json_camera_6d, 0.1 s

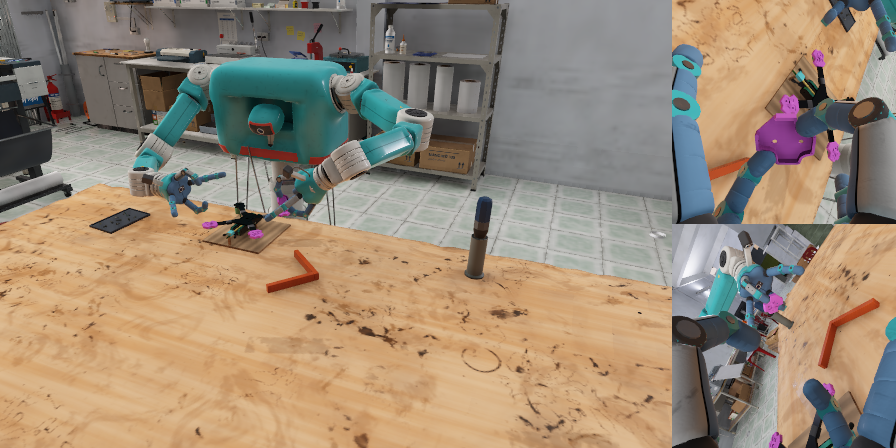R -333 -75 1195, 89 18 -41, 10 81 58, 47, tips 0 -30 111, 96 0 109, 0 30 111, -96 0 108. L -126 -49 1137, -74 41 53, -58 -79 -20, 25, tips 0 20 111, 77 0 121, 0 -18 111, -75 0 122. Base. Camera 635, 0 -90 -44
{"right": {"position": [-0.333, -0.075, 1.195], "rotation": [-0.436, 0.563, -0.702, 0.105, 0.807, 0.582], "gripper": 0.047, "thumb": [0.000, -0.030, 0.111], "index": [0.096, 0.000, 0.109], "middle": [0.000, 0.030, 0.111], "ring": [-0.096, 0.000, 0.108]}, "left": {"position": [-0.126, -0.049, 1.137], "rotation": [-0.337, 0.459, -0.822, -0.580, -0.789, -0.203], "gripper": 0.025, "thumb": [0.000, 0.020, 0.111], "index": [0.077, 0.000, 0.121], "middle": [0.000, -0.018, 0.111], "ring": [-0.075, 0.000, 0.122]}, "base": [0.000, 0.000, 0.000]}

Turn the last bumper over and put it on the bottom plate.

{"right": {"position": [-0.330, -0.074, 1.193], "rotation": [-0.429, 0.572, -0.699, 0.126, 0.804, 0.581], "gripper": 0.047, "thumb": [0.000, -0.030, 0.111], "index": [0.097, 0.000, 0.109], "middle": [0.000, 0.030, 0.111], "ring": [-0.097, 0.000, 0.108]}, "left": {"position": [-0.172, -0.051, 1.149], "rotation": [-0.414, 0.316, -0.854, -0.385, -0.911, -0.150], "gripper": 0.010, "thumb": [0.000, 0.016, 0.109], "index": [0.075, 0.000, 0.122], "middle": [0.000, -0.012, 0.108], "ring": [-0.076, 0.000, 0.122]}, "base": [0.000, 0.000, 0.000]}
